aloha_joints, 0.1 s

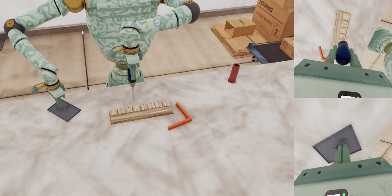R joints 44 75 -65 111 91 -82 -58, 369 -396 794, 0 1 -100, -88 -48 0, 2. L joints 104 6 -95 85 129 -104 21, 469 -28 1003, 0 0 -100, -100 -1 0, 37. Torso joints 317. Base. Camera 1365 -165 1711, -71 16 -69, 22 98 0
[1.815, 0.112, -1.657, 1.485, 2.255, -1.820, 0.371, 0.34, 0.760, 1.306, -1.134, 1.934, 1.584, -1.425, -1.013, 0.02, 0.317, 0.000, 0.000, 0.000]

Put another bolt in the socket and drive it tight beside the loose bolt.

[1.860, 0.094, -1.648, 1.526, 2.301, -1.822, 0.430, 0.25, 0.755, 1.332, -1.118, 1.961, 1.609, -1.377, -0.903, 0.00, 0.317, 0.000, 0.000, 0.000]
